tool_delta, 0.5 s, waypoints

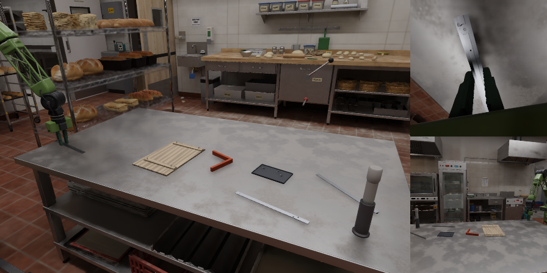R -761 565 1320, 0 100 0, 61 0 80, 18. Base. Camera 601, -1 38 93, 100 3 0

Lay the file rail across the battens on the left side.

R501500478500500500490 B500500500
